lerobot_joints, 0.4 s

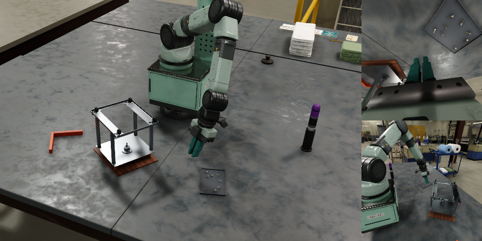R joints -59 54 -25 104 3 24 68, 419 231 95, 23 -22 -95, 46 88 -9, 11. Camera 1627 649 1026, -79 -31 -53, -39 92 4
{"j1.pos": -58.7, "j2.pos": 53.9, "j3.pos": -24.7, "j4.pos": 103.9, "j5.pos": 2.7, "j6.pos": 23.6, "j7.pos": 67.8, "grip.pos": 11}

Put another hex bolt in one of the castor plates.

{"j1.pos": -73.8, "j2.pos": 69.5, "j3.pos": -35.3, "j4.pos": 94.5, "j5.pos": 10.2, "j6.pos": 26.5, "j7.pos": 90.6, "grip.pos": 11}
